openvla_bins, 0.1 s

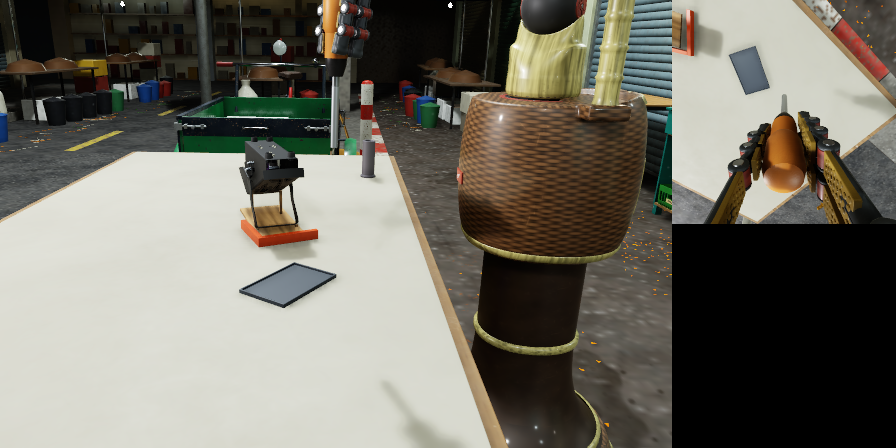R 2 -245 732, -13 96 24, 66 26 -70, 34. Base. Camera 400, 1 -95 -31

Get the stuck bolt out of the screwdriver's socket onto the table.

131 132 119 128 127 127 35 128 128 128
